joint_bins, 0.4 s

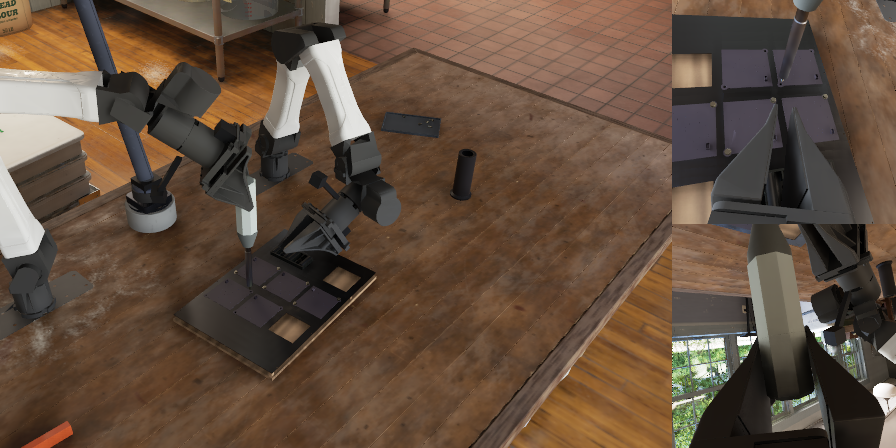R joints 46 -12 106 33 90 -1, 324 -25 220, 54 57 -61, -73 68 -1, 34. L joints 15 19 121 33 30 99, 340 53 86, -15 -85 -50, -98 18 0, 12. Camera 1034 -653 883, -51 62 -60, 75 66 4

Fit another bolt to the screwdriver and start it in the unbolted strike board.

128 128 133 124 128 128 81 128 128 128 128 128 128 41
